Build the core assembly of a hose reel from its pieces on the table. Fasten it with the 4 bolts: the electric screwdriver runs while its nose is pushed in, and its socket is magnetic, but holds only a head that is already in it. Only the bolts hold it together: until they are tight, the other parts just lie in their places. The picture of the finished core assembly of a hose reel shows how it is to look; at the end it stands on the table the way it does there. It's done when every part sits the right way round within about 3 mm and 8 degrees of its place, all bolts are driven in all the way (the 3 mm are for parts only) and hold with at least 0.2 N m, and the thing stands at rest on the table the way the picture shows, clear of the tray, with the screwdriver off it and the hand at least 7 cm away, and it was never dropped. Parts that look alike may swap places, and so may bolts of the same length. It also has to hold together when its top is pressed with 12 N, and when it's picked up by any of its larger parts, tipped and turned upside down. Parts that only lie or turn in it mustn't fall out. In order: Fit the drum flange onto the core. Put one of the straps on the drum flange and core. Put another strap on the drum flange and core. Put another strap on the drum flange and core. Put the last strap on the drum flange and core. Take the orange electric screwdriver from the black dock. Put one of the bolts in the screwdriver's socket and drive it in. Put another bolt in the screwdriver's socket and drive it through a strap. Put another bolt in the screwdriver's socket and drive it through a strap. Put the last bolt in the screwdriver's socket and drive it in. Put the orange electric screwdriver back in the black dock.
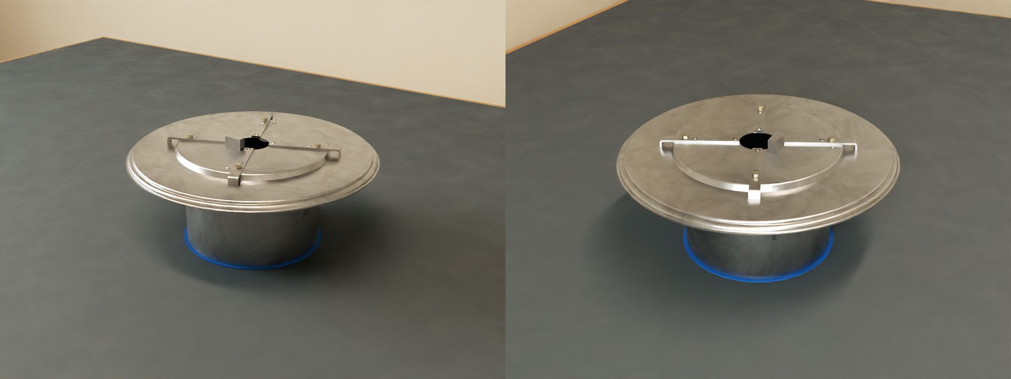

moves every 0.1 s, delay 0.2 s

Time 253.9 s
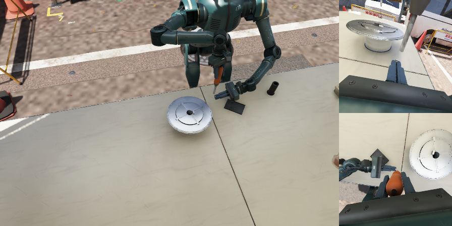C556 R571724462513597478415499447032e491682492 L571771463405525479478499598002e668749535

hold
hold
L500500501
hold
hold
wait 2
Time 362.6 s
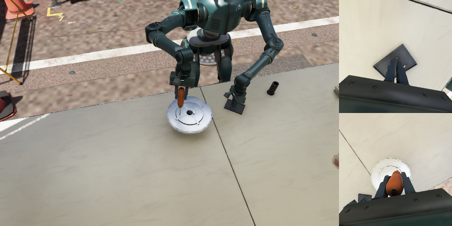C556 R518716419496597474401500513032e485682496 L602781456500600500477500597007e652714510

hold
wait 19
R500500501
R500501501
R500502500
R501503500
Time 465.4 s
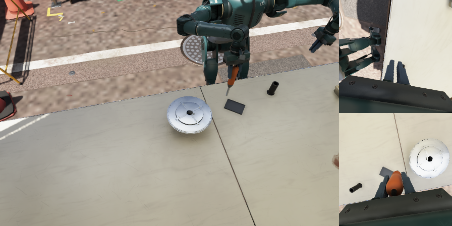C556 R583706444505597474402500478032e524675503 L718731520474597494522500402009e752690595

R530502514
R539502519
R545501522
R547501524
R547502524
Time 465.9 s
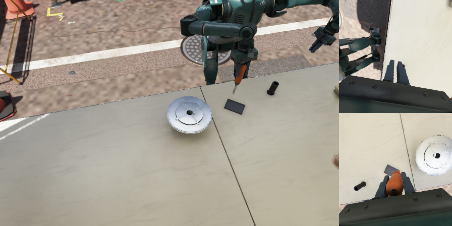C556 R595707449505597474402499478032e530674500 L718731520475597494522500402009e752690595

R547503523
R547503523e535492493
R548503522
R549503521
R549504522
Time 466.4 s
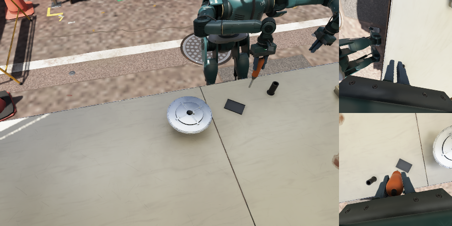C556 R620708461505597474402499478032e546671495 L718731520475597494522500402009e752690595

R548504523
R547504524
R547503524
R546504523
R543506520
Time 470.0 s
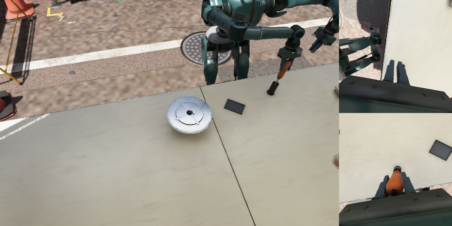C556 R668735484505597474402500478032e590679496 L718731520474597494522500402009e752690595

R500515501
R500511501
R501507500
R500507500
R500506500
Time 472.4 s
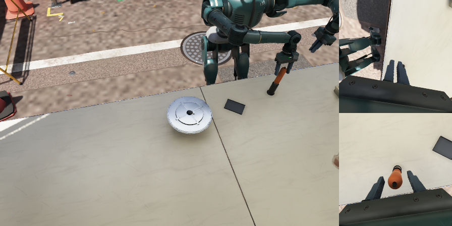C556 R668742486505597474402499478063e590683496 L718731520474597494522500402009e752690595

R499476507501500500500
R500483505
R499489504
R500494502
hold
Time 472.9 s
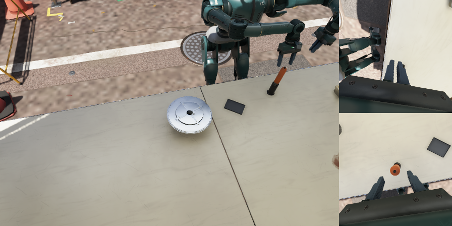C556 R667728489505597475402500478063e589676497 L718731520474597494522500402009e752690595

hold
hold
hold
hold
hold
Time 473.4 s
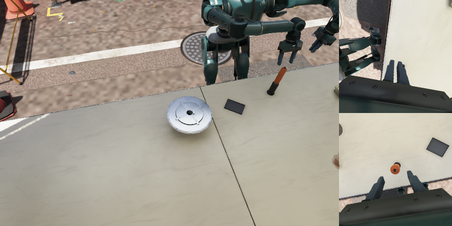C556 R667727490505597475402500478063e589675497 L718731520474597494522500402009e752690595

hold
hold
hold
hold
hold
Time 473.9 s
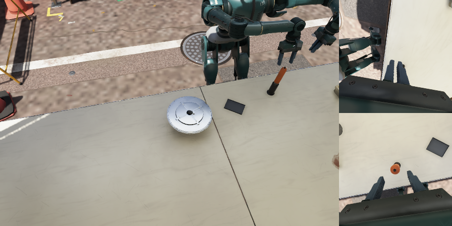C556 R667727490505597475402500478063e589675497 L718731520474597494522500402009e752690595

done
